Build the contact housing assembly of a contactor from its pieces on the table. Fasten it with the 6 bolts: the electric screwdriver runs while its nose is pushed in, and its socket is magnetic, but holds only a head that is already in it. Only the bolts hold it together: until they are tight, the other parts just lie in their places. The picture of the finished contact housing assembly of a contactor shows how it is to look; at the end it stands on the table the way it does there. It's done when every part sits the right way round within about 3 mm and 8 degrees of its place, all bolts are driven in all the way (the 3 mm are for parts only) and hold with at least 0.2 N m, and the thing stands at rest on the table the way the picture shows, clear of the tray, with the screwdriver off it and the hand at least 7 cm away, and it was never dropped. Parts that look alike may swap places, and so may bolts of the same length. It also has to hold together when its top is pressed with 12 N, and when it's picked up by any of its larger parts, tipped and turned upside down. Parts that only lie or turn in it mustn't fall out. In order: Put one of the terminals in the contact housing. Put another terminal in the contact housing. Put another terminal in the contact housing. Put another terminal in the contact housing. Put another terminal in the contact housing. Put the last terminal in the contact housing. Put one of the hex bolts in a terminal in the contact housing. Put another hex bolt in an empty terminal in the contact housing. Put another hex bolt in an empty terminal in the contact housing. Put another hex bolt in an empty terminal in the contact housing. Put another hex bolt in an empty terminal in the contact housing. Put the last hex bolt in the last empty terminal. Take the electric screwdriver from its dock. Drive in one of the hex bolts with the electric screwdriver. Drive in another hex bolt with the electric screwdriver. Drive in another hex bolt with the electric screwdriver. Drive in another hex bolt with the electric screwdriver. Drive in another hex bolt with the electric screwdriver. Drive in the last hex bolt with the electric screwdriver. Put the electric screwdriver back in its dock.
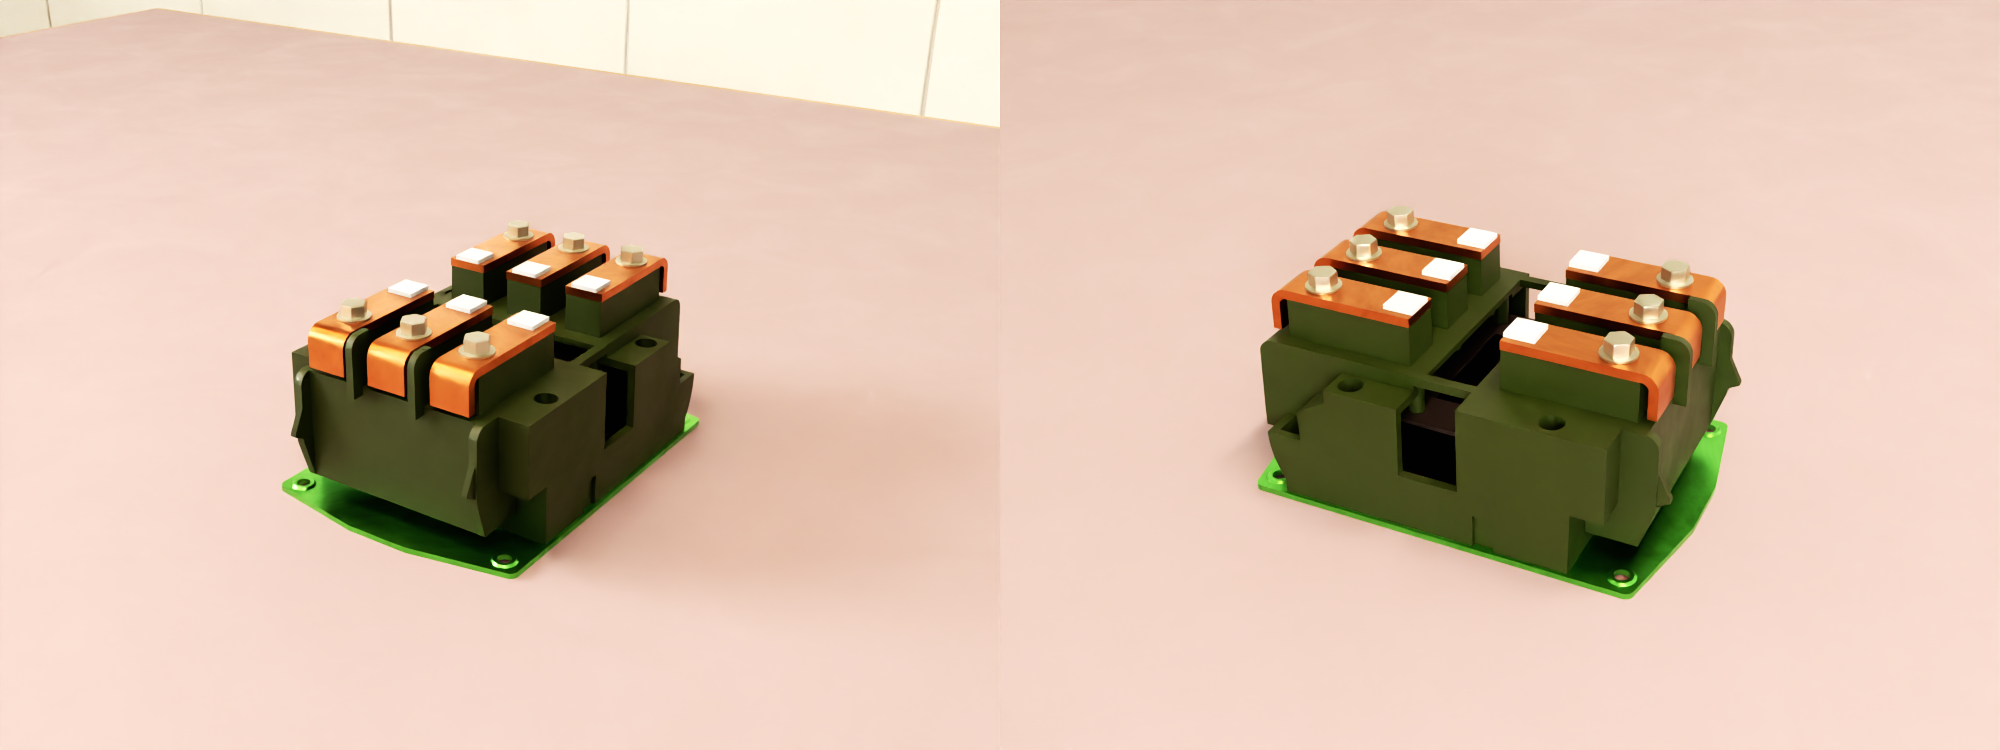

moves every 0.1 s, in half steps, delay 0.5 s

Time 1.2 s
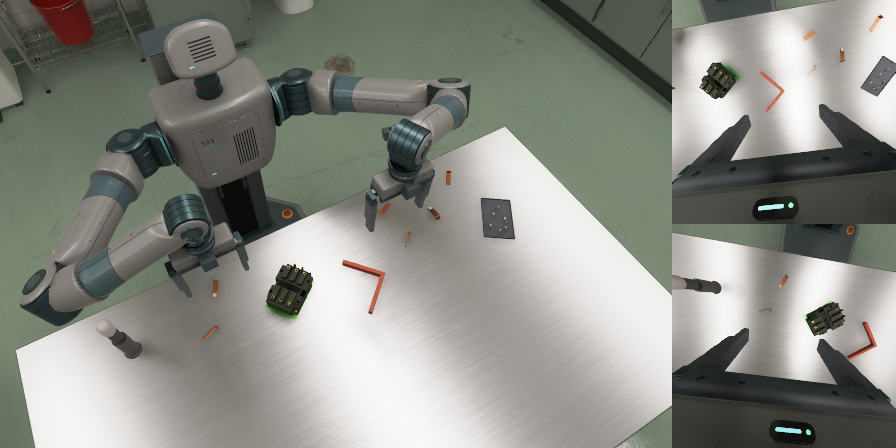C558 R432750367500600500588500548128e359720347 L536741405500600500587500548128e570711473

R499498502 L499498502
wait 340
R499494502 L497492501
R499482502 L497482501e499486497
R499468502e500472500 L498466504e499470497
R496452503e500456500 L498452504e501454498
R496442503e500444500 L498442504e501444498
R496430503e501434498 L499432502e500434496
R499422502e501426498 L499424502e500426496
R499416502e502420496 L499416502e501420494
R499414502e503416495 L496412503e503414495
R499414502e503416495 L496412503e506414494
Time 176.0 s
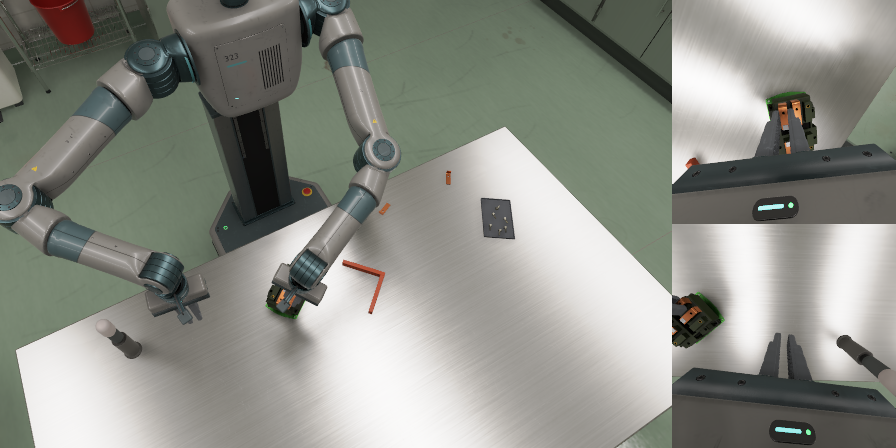C558 R411788358500600501407500462013e334707392 L469806377477597511411474538014e526731444

hold
Le498494495
Re505496496
hold
hold
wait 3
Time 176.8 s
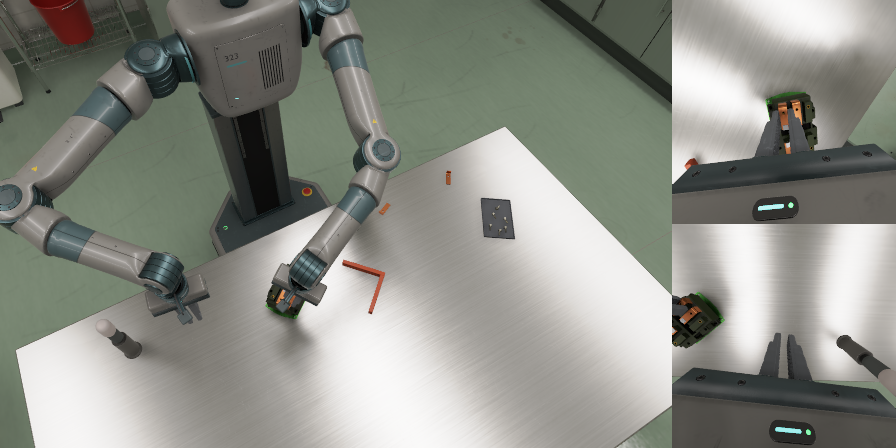C558 R411788358500600501407500462013e334708391 L469807377477597511411474538014e527731444

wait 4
L501498503500500500514
L501498503500500500505
L501498503500500500494
hold
hold
hold
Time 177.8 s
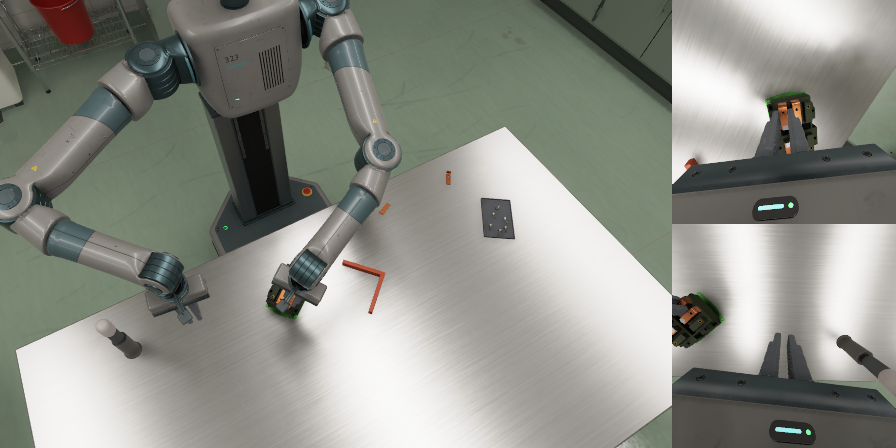C558 R411788358500600501407500462013e334707391 L469807377477597511411474538015e527730444

hold
hold
L501496503500500500503
hold
L500496504500500500496
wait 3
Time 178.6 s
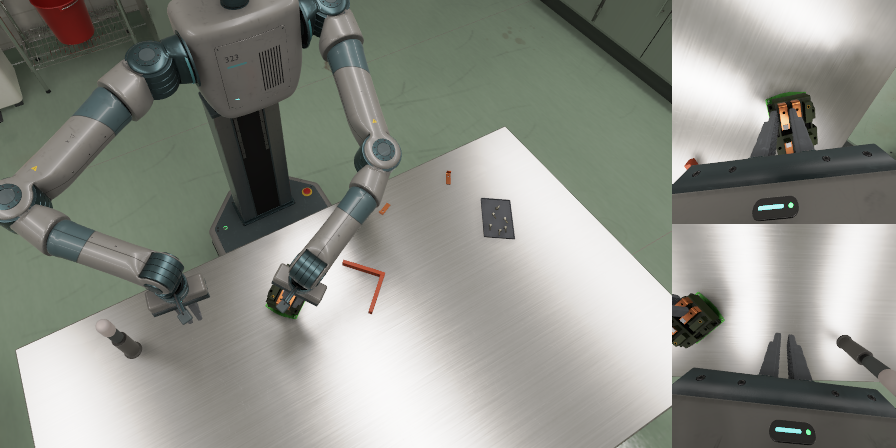C558 R411788358500600501407500462013e334707391 L469807377477597511411474538023e527730444

L501498503
hold
hold
L501498503
hold
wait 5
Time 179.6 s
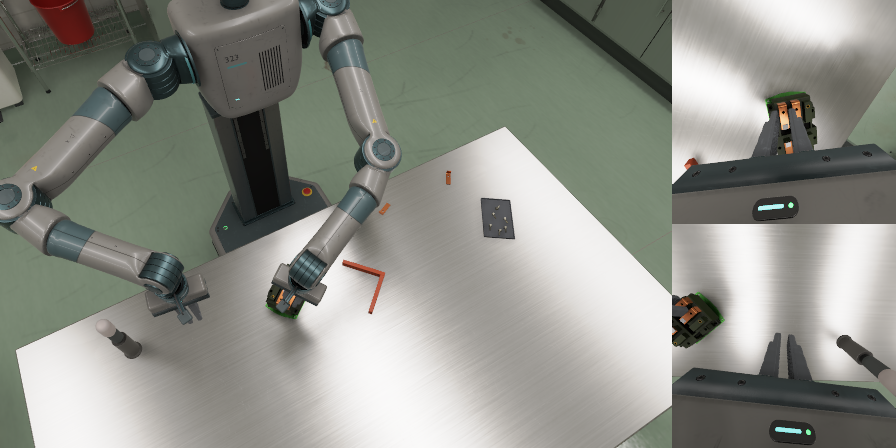C558 R411788358500600501407500462013e334707391 L469806377477597511411474538019e526730444

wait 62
L501488503
L501474503
L508458514498500499504
L522452530498502499500
L542460553497504496500
L562482575496506495500
L572502589497506494500
L578512599497506494500
L578512599498506495500
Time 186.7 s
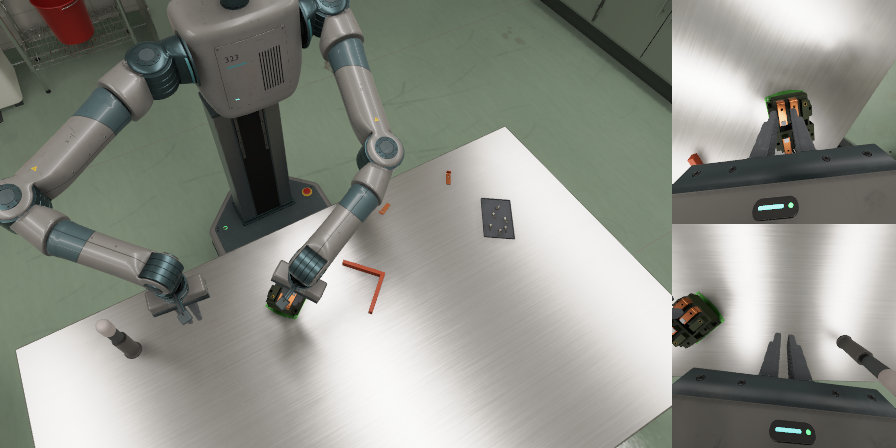C558 R411788358500600501407500462013e334707391 L470801379477597511411475538023e531728444

L581514599498508495500
L582514597498508495505
L583514598497508494500
L582512600498506492500
L581512601498506492500
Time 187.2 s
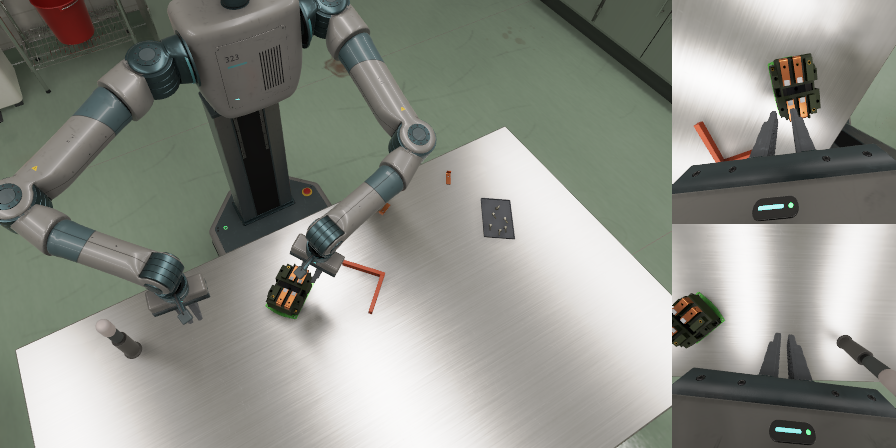C558 R411788358500600501407500462013e334707391 L485800397482598508412481543023e553728456

L580512600499506493500e571492582
L579514598498508495500
L577516597497508494500
L577516597497506494500
L579514598497506494504
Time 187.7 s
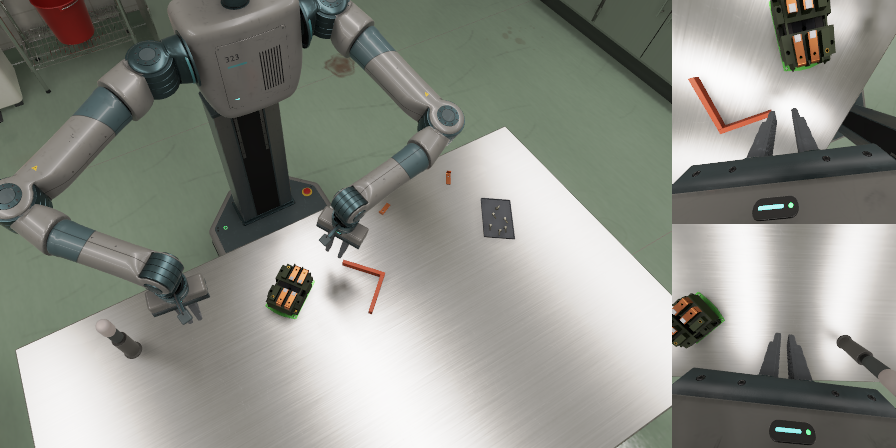C558 R411788358500600501407500462013e334707391 L503803418488599505413487548028e572729474

L579514598498506492500
L579512598498508492500
L576512599497506494500e544480608
L578512599497506494500
L576512599497506494500
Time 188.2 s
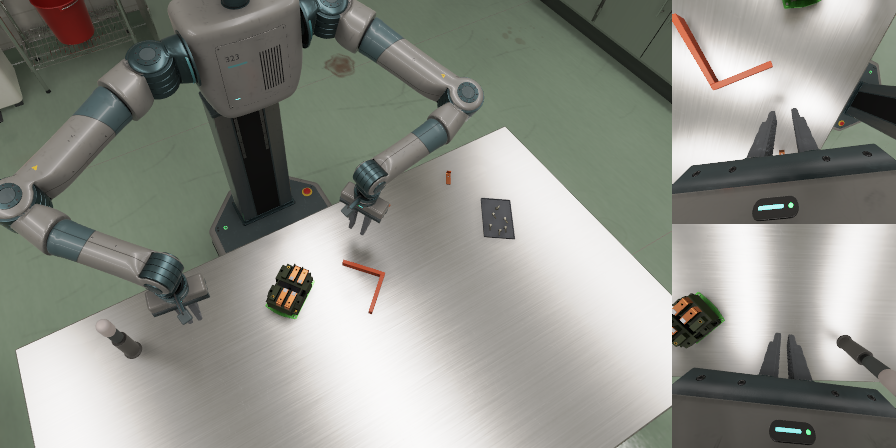C558 R411788358500600501407500462013e334707391 L520807439493600503415493553032e587728495

L565520586498506495500
L547534560498504495500
L527538533
L513526514
hold
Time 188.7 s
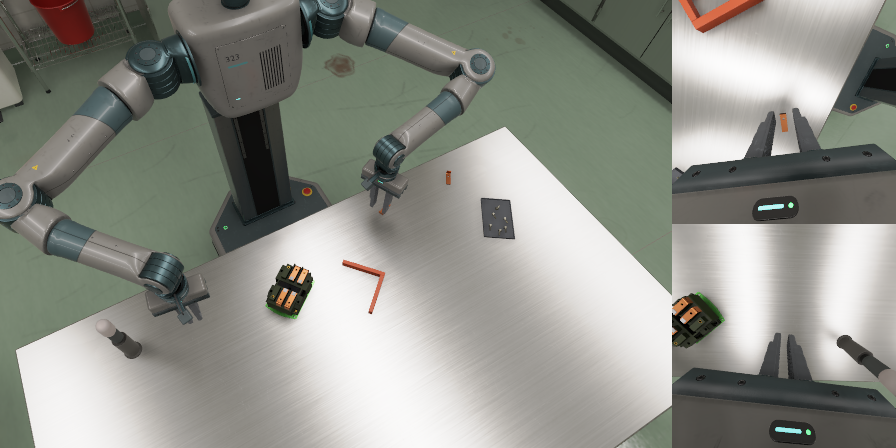C558 R411788358500600501407500462013e334707391 L538810461498600500418499557032e596724520

hold
hold
hold
hold
hold
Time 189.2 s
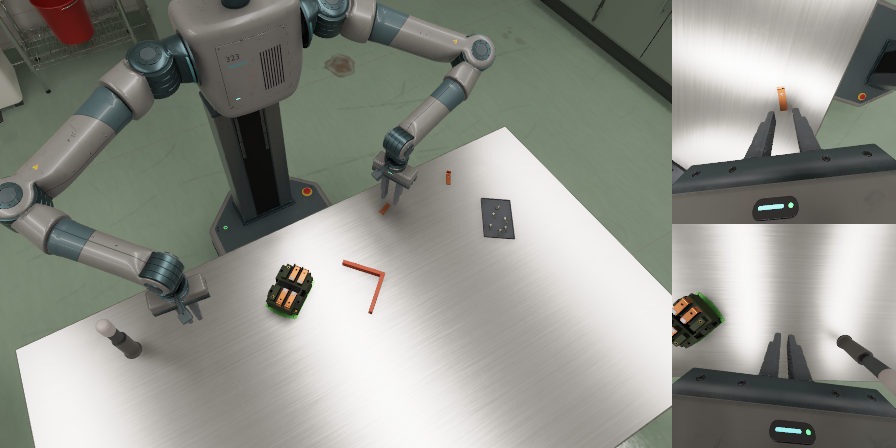C558 R411788358500600501407500462013e334707391 L544816468501600499419501558032e598724530

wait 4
L499500502500500500496
L499504502
L497512501500500500497
L497518501
L497520501500500500496
L499518502
L499518502
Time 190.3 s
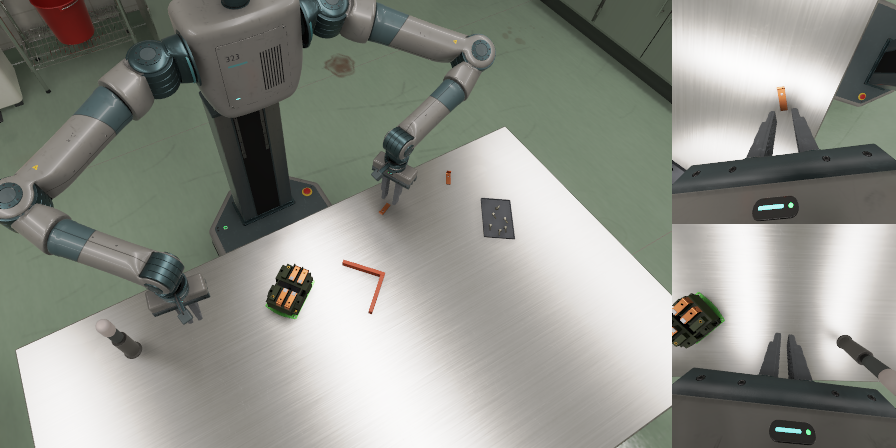C558 R411788358500600501407500462013e334707391 L544816468501600499419501558028e598724530

L499516502
L499514502
L500510500
L500506500500500500494
L499504502
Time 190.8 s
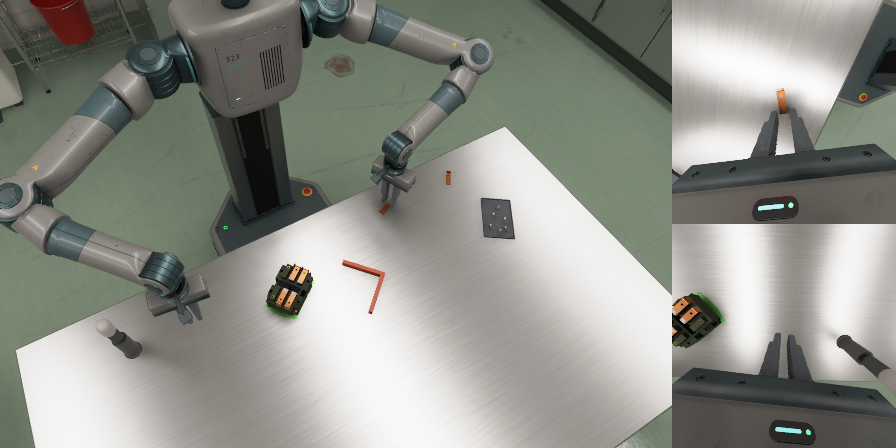C558 R411788358500600501407500462013e334707391 L544820468501600500419501558022e597727529

L499502502500500500494
hold
hold
hold
L501500503498500499495
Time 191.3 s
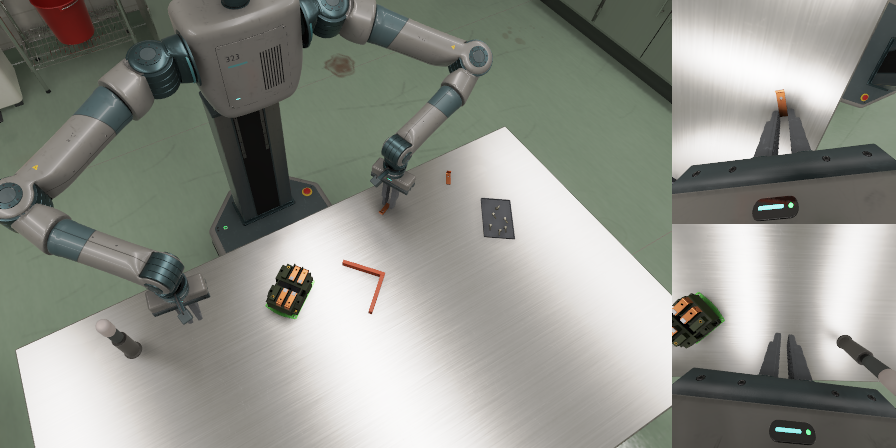C558 R411788358500600501407500462013e334707391 L544822468501600500419501558016e596728529

hold
hold
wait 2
Le484552530
hold
L500500504500500500500
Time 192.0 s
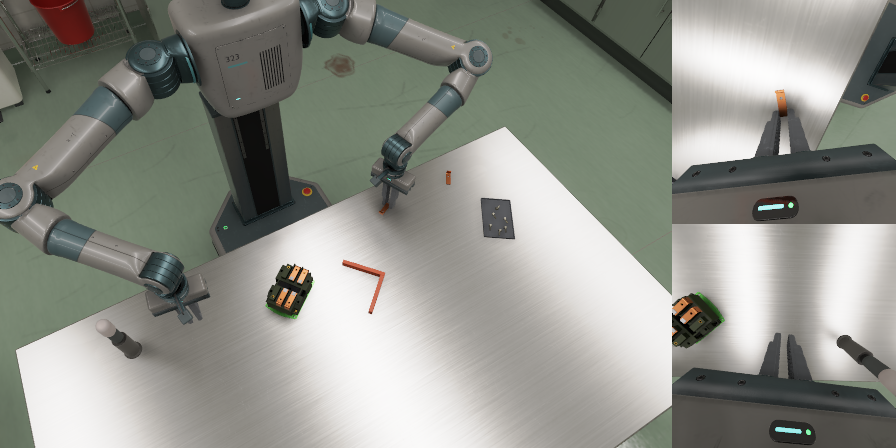C558 R411788358500600501407500462013e334707391 L544822468501600499419501558014e596728530

hold
hold
hold
hold
hold
hold
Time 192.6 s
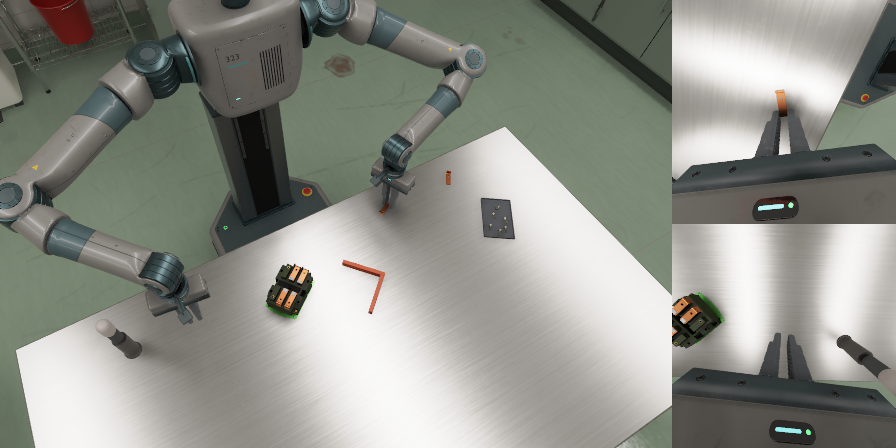C558 R411788358500600501407500462013e334707391 L544822468501600499419501558014e594735534

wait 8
R501496503500500500505
R515488515501490494500 L499488502
R534474530503478486500 L499470502499498502500
R559458550506460476500 L494448494498490508500
R577446567508448468504 L483434489495478518500
R590440577509440462500 L470430477493460530500
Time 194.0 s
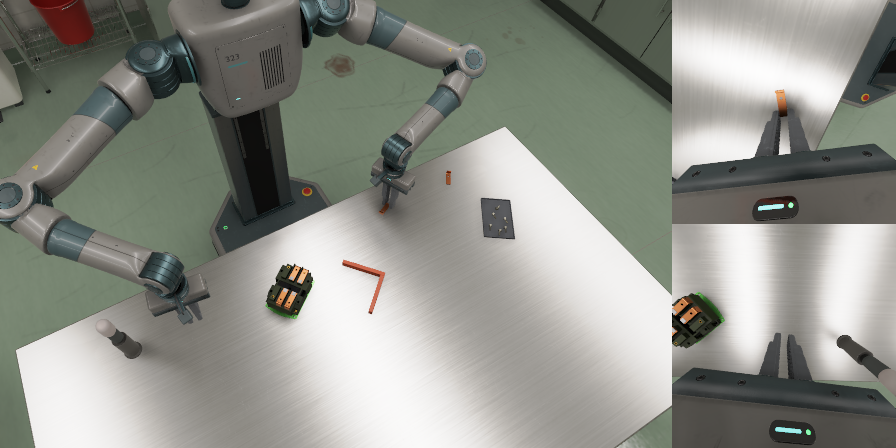C558 R411788358500600501407500462018e334707391 L544822468501600499419501559014e594734534

R596438580509438459504 L459432466489446542500
R596436580505438457500 L453436461488436551500
R593434580502438455503e506498497 L452438458491434554500
R590432581498440453500 L452438458495434559500
R590428581495442451500 L454436459499436561500
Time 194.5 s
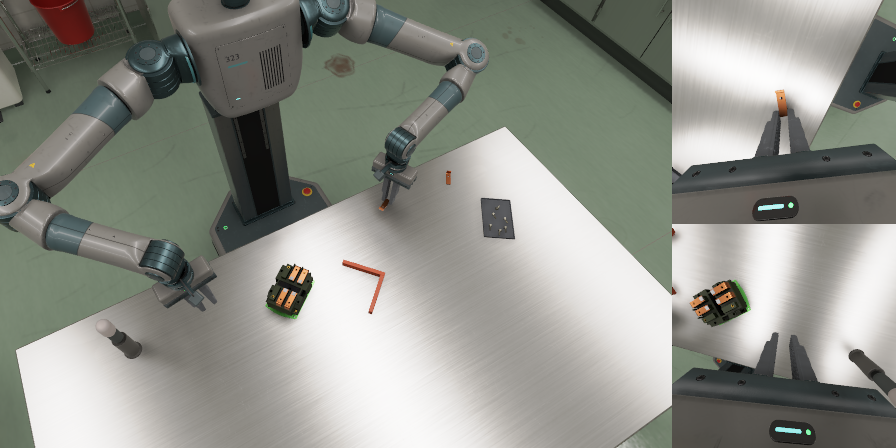C558 R424779369516598508424518437022e332706392 L541812466492600496413495549014e596730536

R592430582491444450500 L453436461504440564500
R593430580489446446503 L453434461508442564500
R593432580487448445500 L453434461514446567500
R589430578484450446500e522520489 L455432462517448569500
R589428576481454444500 L457432463521454571500
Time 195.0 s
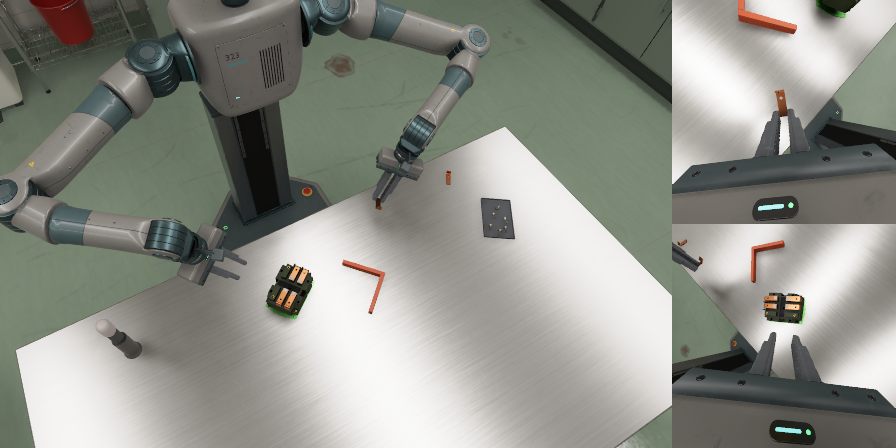C558 R444765386541589522470536412029e334706391 L531799457459589480409459504014e597727546

R588426573479458443500 L456432464522458572500
R588432573479460443500 L457432463524462572500
R585440574479464447500 L457432465528466574500
R575464564484474459500e551536482 L458432464531472576500
R560490549491486475500 L457430463532478579500
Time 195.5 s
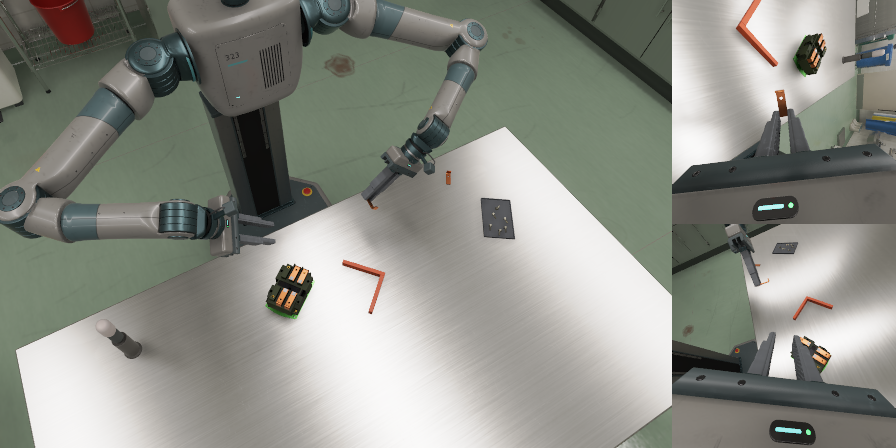C558 R465750403563571533520527406032e338710389 L521784449431563465447423465014e596728551

R538504530 L456430464534484580500
R517504514500498496500 L457428465535488578500
L459428466535494578500e470564468
L461428467535500578500
L463428468535506578500
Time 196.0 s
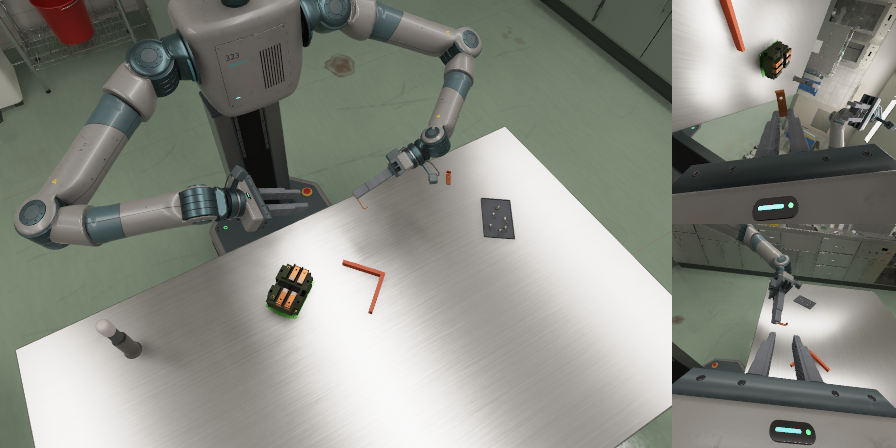C558 R482740417575552541547501412032e348717386 L512770440415527456506420440014e593737551

L465428467535512578500
L464430466533516577500
L462432466530516574500
L457440470522514555500
L457452474514508533500
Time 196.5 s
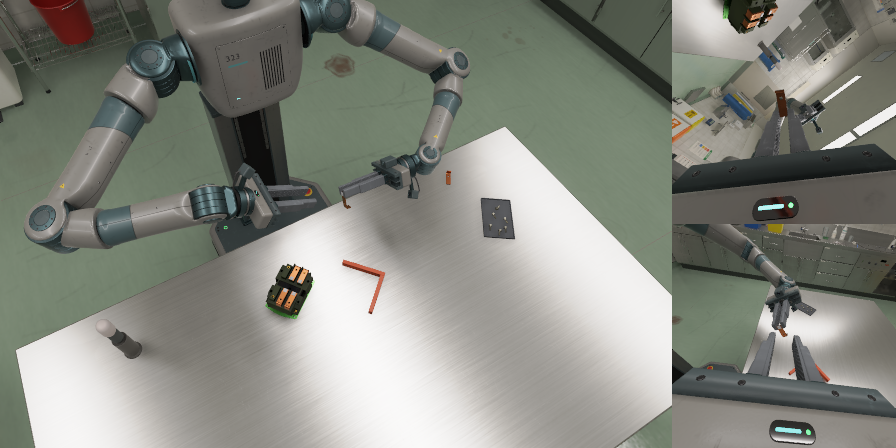C558 R485740419576550542548500412032e350718385 L503754433412487454546457423014e586751544

L467468484506504515500
L481484492
hold
hold
hold
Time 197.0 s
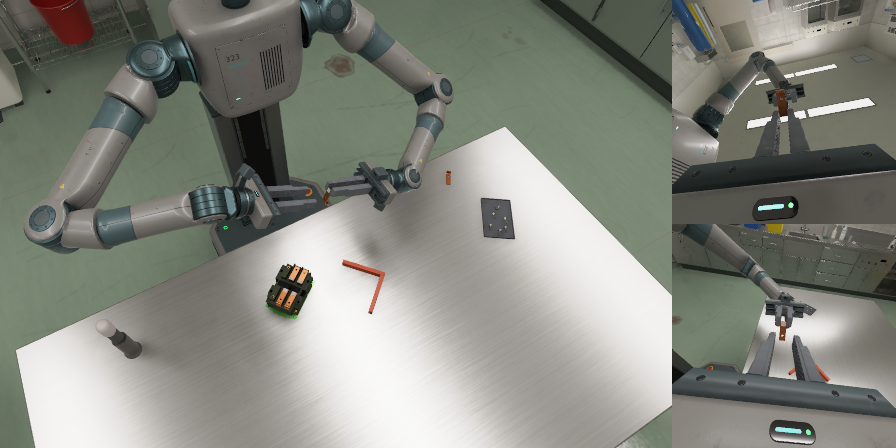C558 R485740419576550542548501412032e350718385 L494740425421455458549498413014e576765534

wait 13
R500498504500500500503
R505504507
R509508512500500500494
R513512514
R513512514500500500496
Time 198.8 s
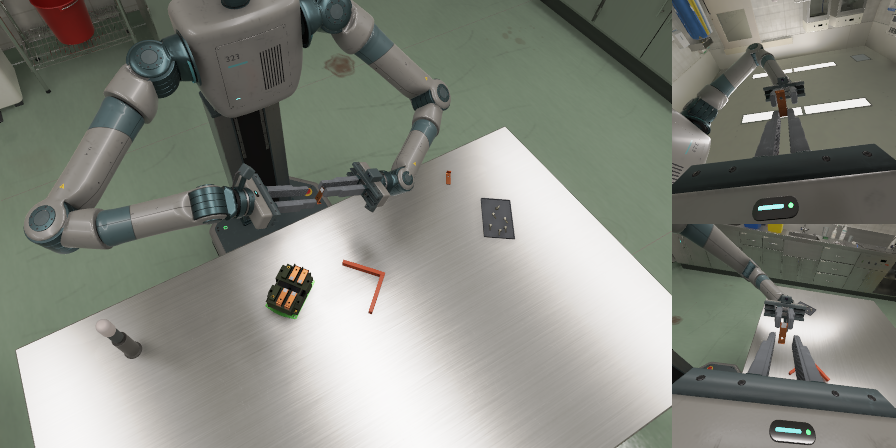C558 R485740419576550542548501412032e350718385 L492739424422454457548500412014e575766532

R512512511
R512510511
R512508511
R511506508
R510506508
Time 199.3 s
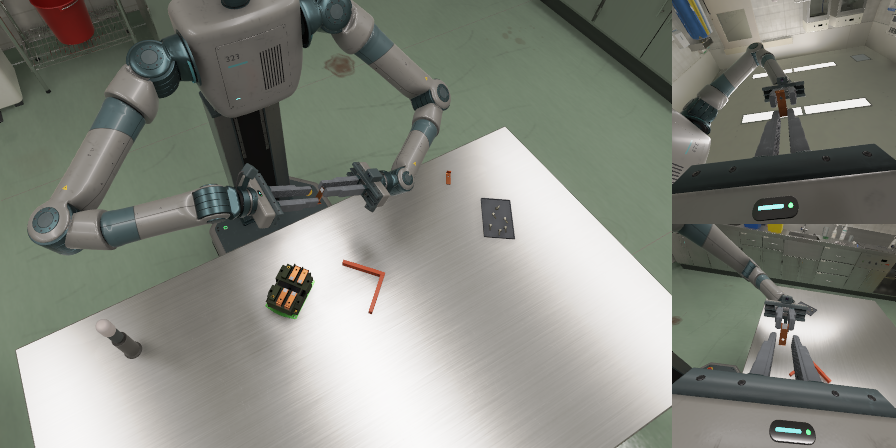C558 R487742420576550542548501412024e352720385 L492739424422454457548500412014e575766532

R508504507498500499503
R508504507
R505502507500500500494
R502500505500500500494
R501500503500500500494
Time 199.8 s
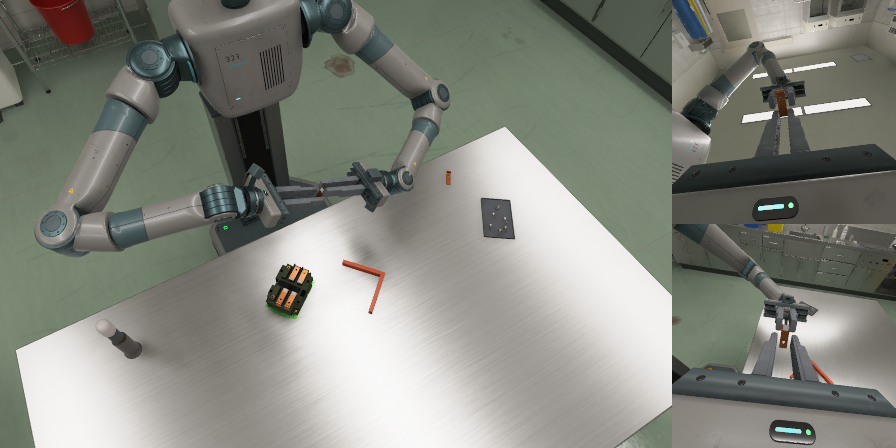C558 R489745422575550542548501412024e355721384 L492739424422454457548500412014e575766532

hold
R499498502
R499498502500500500495
hold
R499498502500500500495
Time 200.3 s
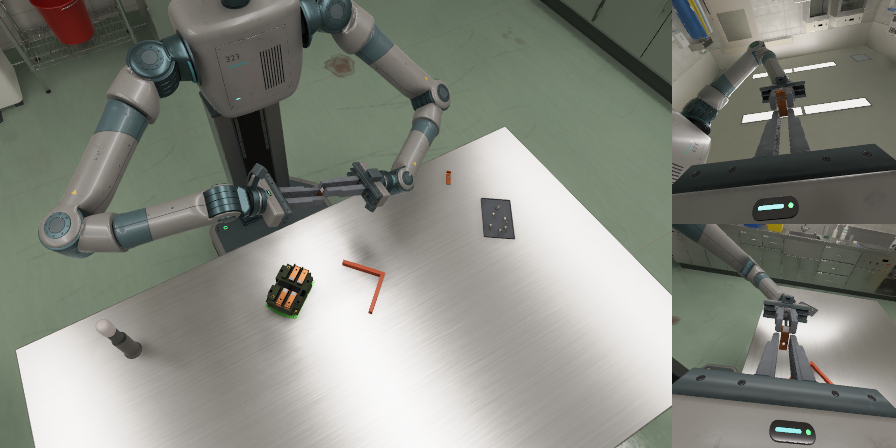C558 R491745423576550542548500412020e356722384 L492739424422454457548500412014e575766532

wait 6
Re515584522
hold
hold
L499498502
hold
hold
hold
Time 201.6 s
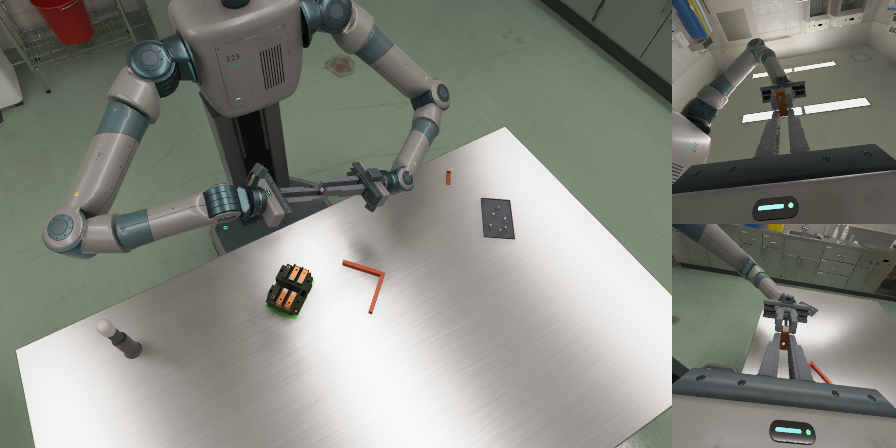C558 R491745423575551542549500413014e357730386 L492739424422454458548500412014e575766532

hold
hold
hold
hold
L499498502500500500514
L499498502500500500509
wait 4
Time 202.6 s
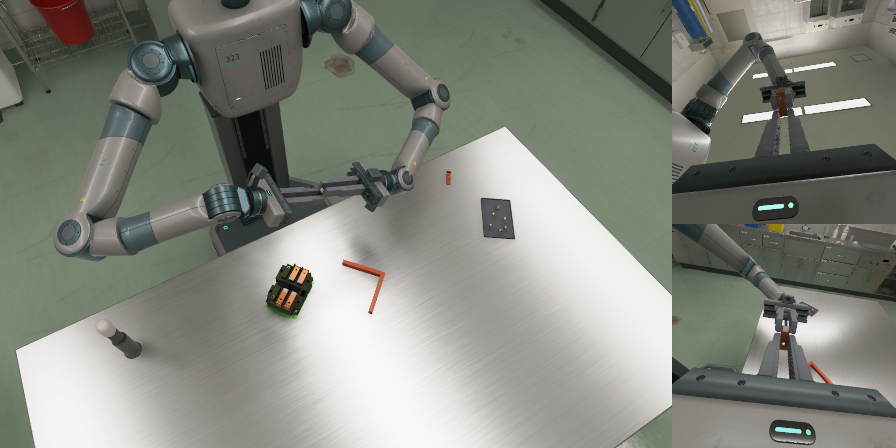C558 R491745423575550542549500413014e358732387 L492739424422454457548500412014e575766532

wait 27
L500498504
L511504508
L525512516
L539522524499500497500
R499500502 L548526529498498495504
R488516489491496504500 L557536538493496480500
R474536472478492511500 L565548544488492464500
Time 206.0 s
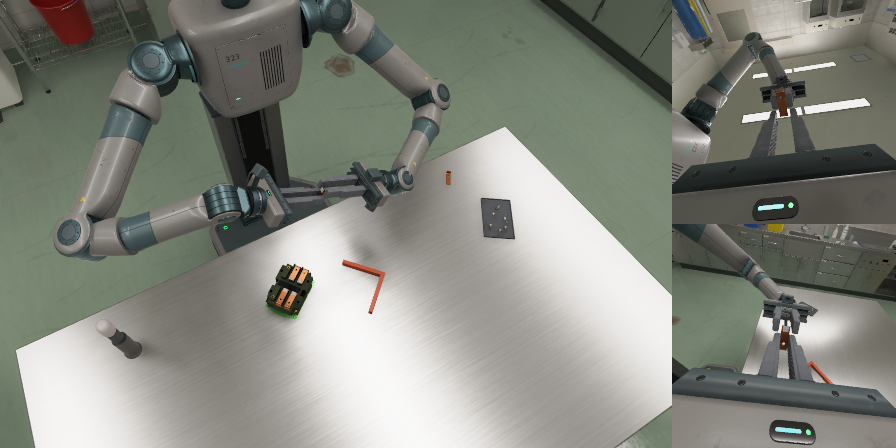C558 R491745423576550542548500413014e358732387 L493739424422454457548500412023e575766532

R460562453464488517500 L573560549481490444500
R449582438452484522500 L580568553477488430500
R441596429446480528500 L584572555472490421500
R436602424443480528500 L586574556472492418500
R433602422444478531500 L587574557471498416500
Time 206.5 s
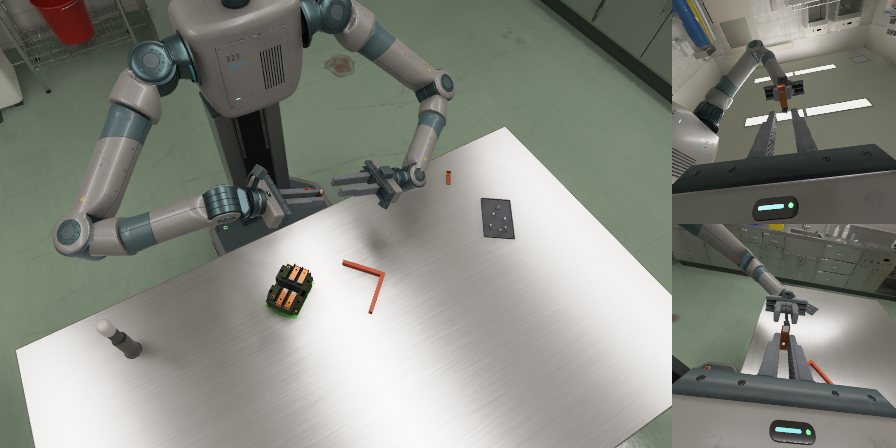C558 R489748421574554541550497414014e357732387 L504746431419461457550492414027e580760541

R430600423446476532500 L591574559471504416505
R430598423447474535500 L592574561473510417500
R431600421449474536500e513490493 L594572562473516417500
R431598421450472537500 L596570562476522419500
R431590421453474536500 L597568560478528420500
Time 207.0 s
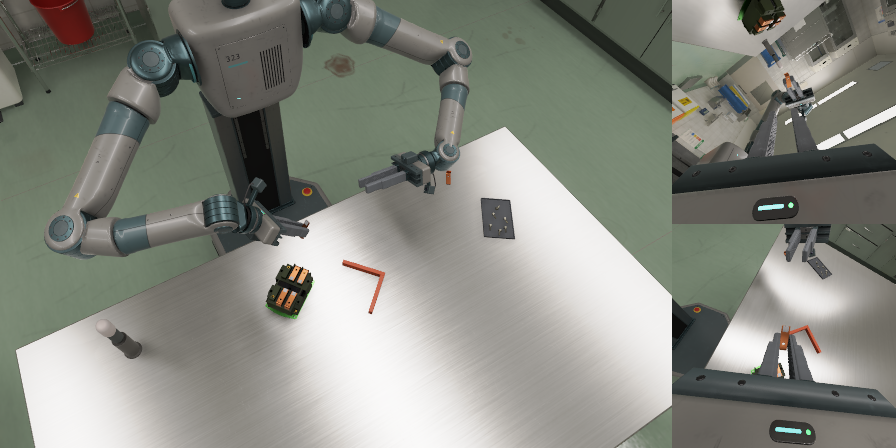C558 R477769405556579524564476427014e354728386 L523762442411502454538448424027e591740556

R446580436461478529500 L597570560480534421500
R464572458473486520500 L598570563481538421500
R482550479 L599568565485544423500
R492526493 L599566565491548424500
L598564567495552426500
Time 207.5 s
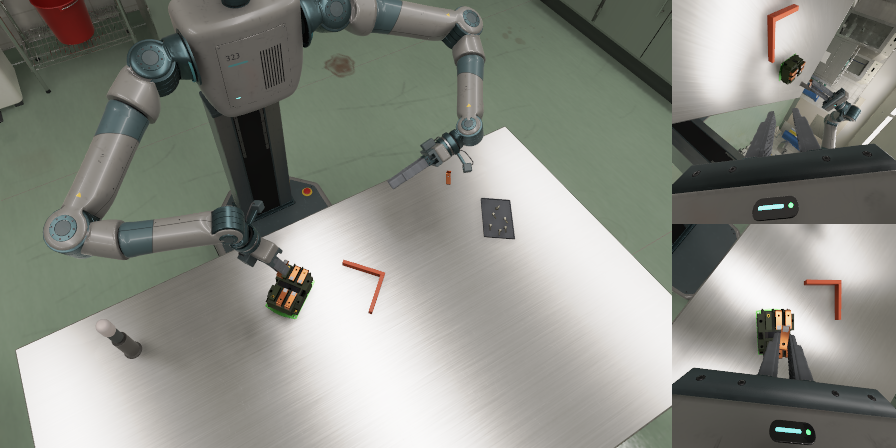C558 R462791388531595500584473453014e356726385 L544778456422547460487424436032e595724565

L595562568499554431500
L597562569502558433500
L600562568508560436500
L601562566511562438500
L597562564515562440500
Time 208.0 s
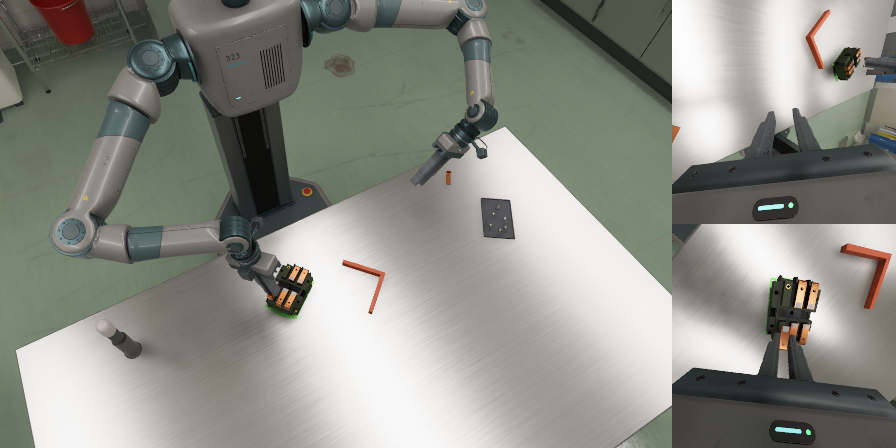C558 R457801382523597490589475462014e357729386 L566794470449582475428443460032e596717569

L576560548512548452500
L549560531510532469500
L524544515504516484500
L508524507
hold
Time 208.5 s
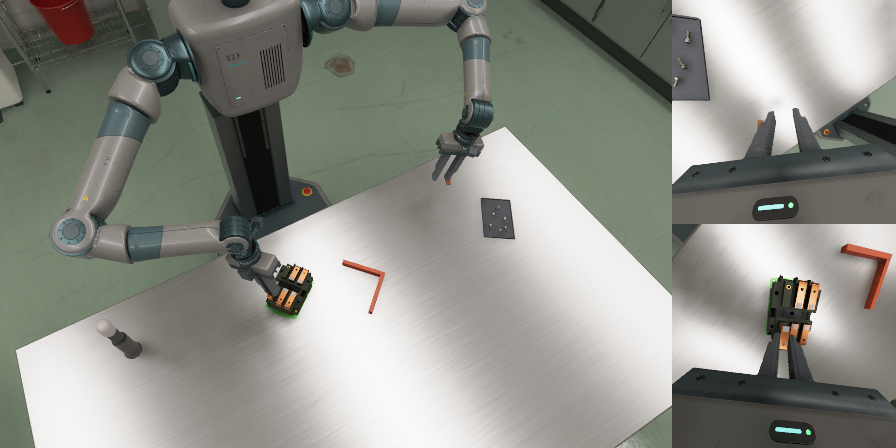C558 R457801382523597490589475462014e357729386 L589808484487599495401487499032e596716570

hold
R497498501
hold
hold
L497498501
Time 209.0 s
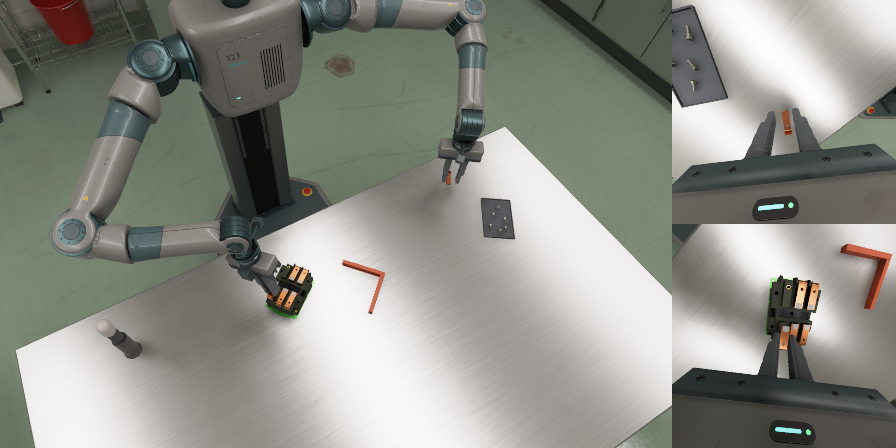C558 R457801382523597490589475462014e357729386 L596816488500600499401501514032e595719569

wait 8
R497500501
R497506501498500499500
R498510499
R498514499
R498512499498500499500
R497512501
R497510501
R497510501
R499508502
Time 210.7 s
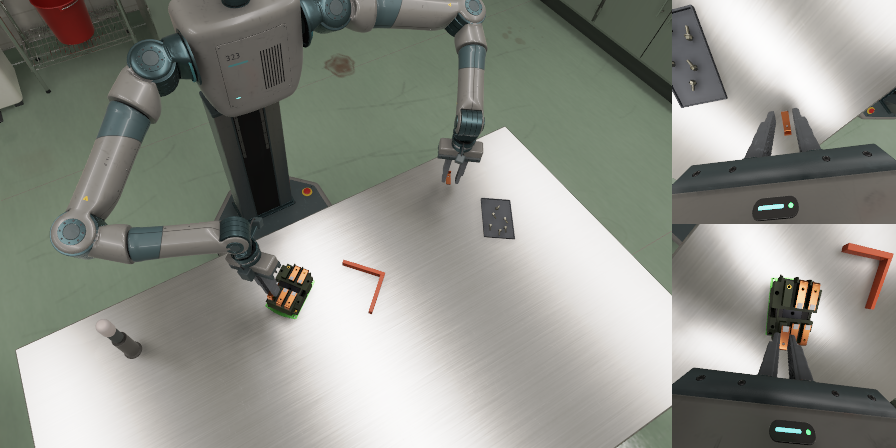C558 R457802382523597490589475462014e357730386 L596816488500600499401500514032e595719569

R499508502
R499506502
R499504502
R499502502
hold
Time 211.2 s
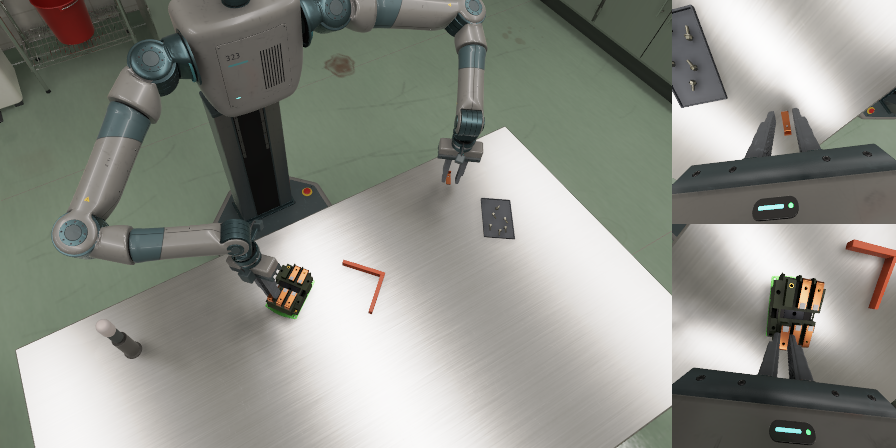C558 R457805382523597489589474462014e357731387 L596816488500600499401500514032e595719569

hold
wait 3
Re499530511
hold
hold
hold
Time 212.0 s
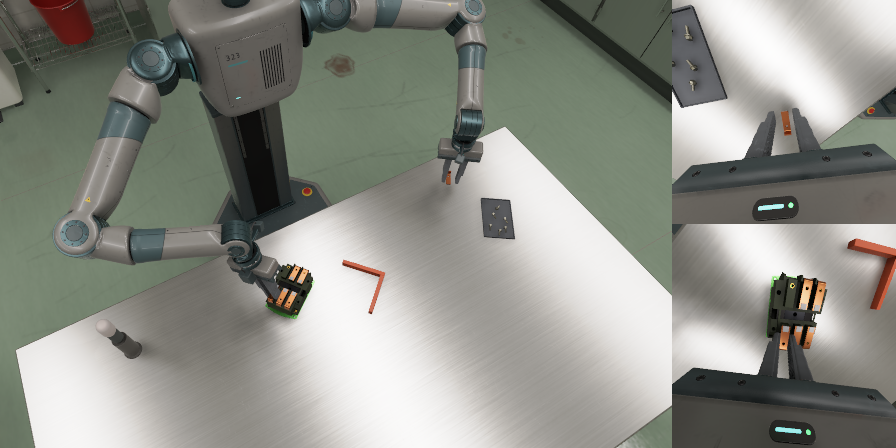C558 R457806382523597489589474462014e357732387 L596816488500600499401500514032e595719568

hold
hold
hold
hold
hold
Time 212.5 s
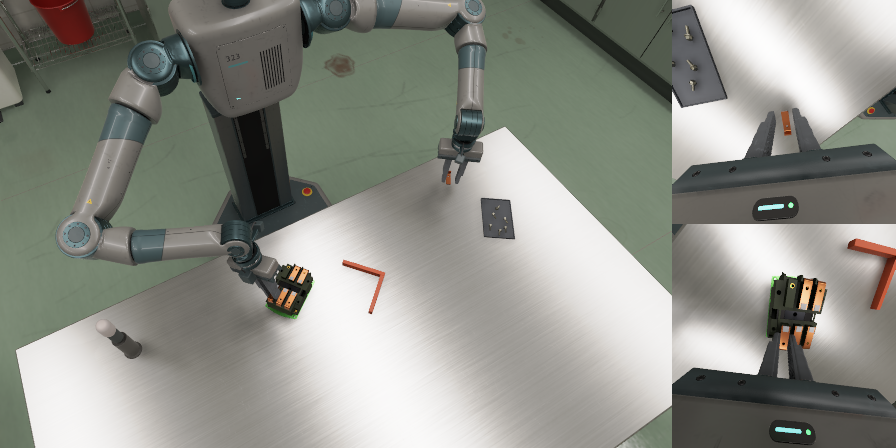C558 R457806382523597489589474462014e357735388 L596816488500600499401500514032e595719569

hold
hold
R499502502500500500514
R499500502500500500505
R499498502
hold
hold
R497496501
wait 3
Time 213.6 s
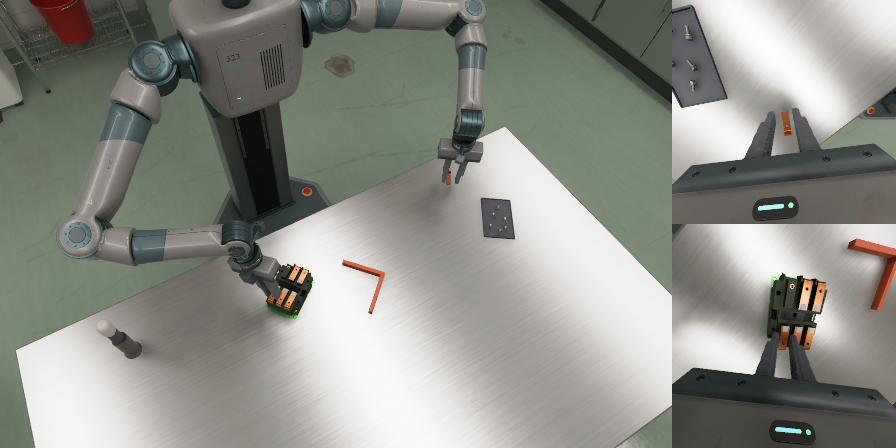C558 R458806382523597489589475462019e357735388 L596817488500600499401500514032e595719569

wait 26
L497500501500500500497
L497504501500500500507
L496512500500500500505
L496516500
L497516501500498500504
L499514502
L499514502501500498500
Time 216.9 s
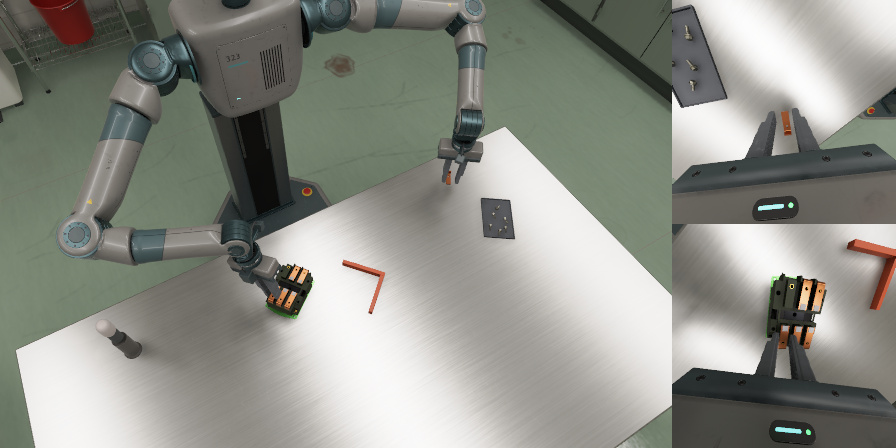C558 R457806382523597489589475462019e357735388 L596817488500600499401500514029e595719569

L497512501
L498510499
L497506501
L497504501500500500494
hold
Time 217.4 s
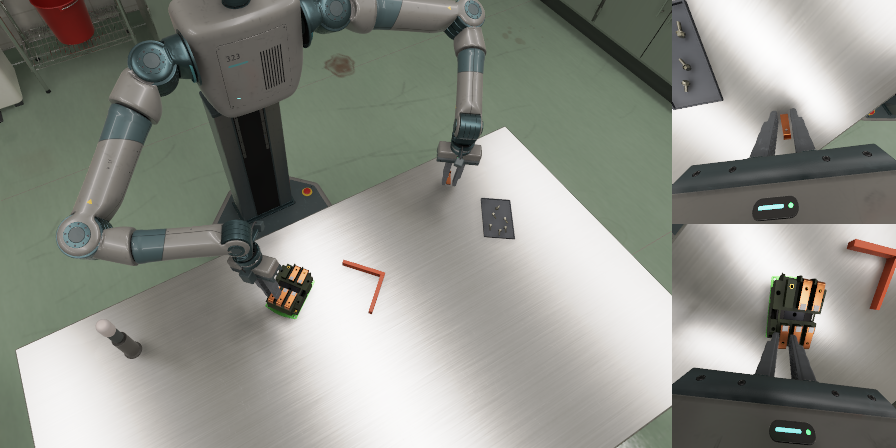C558 R457806382523597489589475462019e357735388 L595821488500600500401500513023e595721568

L497500501500500500494
hold
L497500501500500500495
hold
hold
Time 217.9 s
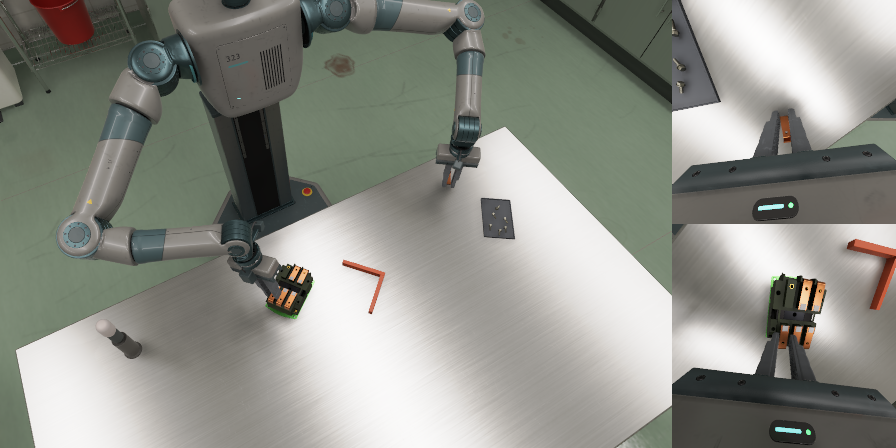C558 R457806382523597489589475462019e357735388 L595822488501600500401501513017e595723567

hold
hold
hold
hold
hold
Le494520503
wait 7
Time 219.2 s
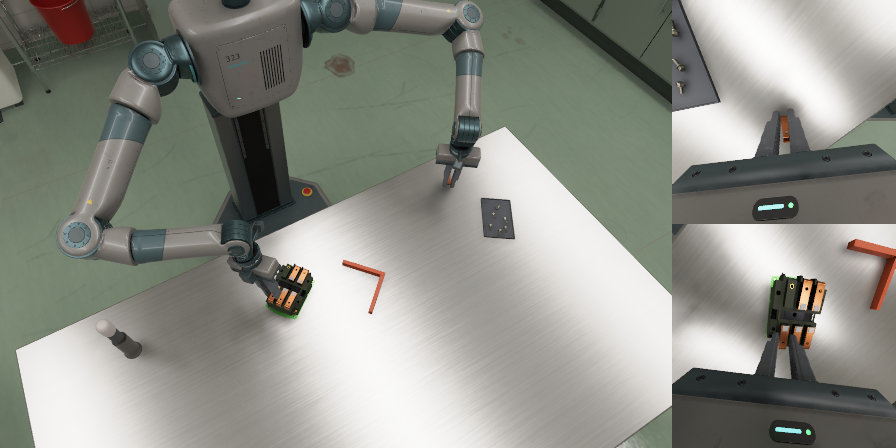C558 R457806382523597489589475462019e357735388 L595822488500600500401500513014e594725568

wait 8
L499498502
R499486502 L497488501
R498470504501502498504 L497470501
R501450507507510495500 L487450495497494505500
R502436513515524490500 L473438487496488511500
R509436521526542482500 L448434469495478522500
R513444526535556478500 L424436452491468534500
R517454527543564476500 L406440439489460544500
R517458527547568476505 L398442433489454549500
